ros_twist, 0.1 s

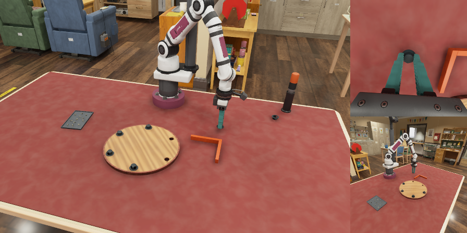R 189 299 33, 0 0 -100, 100 -3 0, 21. Camera 1225 368 724, -81 -22 -54, -27 96 1

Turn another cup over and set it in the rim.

twist: {linear: {x: 0.141, y: -0.072, z: 0.115}, angular: {x: 0.02, y: 0.00, z: -0.08}}
gripper: {position: 0.015}
